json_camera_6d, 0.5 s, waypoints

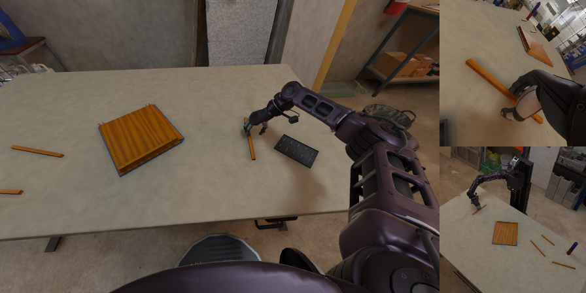R 147 -55 625, 0 61 79, -100 3 -3, 35, tips 12 16 104, 18 64 105, 3 64 105, -11 63 102, -23 66 92. Base. Head -4 53. Camera 489, 0 -61 -79
{"arm": {"position": [0.147, -0.055, 0.625], "rotation": [0.042, 0.794, -0.607, -0.999, 0.032, -0.028], "gripper": 0.035, "thumb": [0.012, 0.016, 0.104], "index": [0.018, 0.064, 0.105], "middle": [0.003, 0.064, 0.105], "ring": [-0.011, 0.063, 0.102], "little": [-0.023, 0.066, 0.092]}, "base": [0.000, 0.000, 0.000], "head": [-0.077, 0.917]}

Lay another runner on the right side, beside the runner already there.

{"arm": {"position": [0.143, -0.052, 0.630], "rotation": [0.033, 0.795, -0.605, -0.999, 0.026, -0.019], "gripper": 0.036, "thumb": [0.012, 0.016, 0.104], "index": [0.018, 0.063, 0.105], "middle": [0.003, 0.063, 0.105], "ring": [-0.011, 0.063, 0.102], "little": [-0.023, 0.065, 0.092]}, "base": [0.000, 0.000, 0.000], "head": [-0.076, 0.917]}
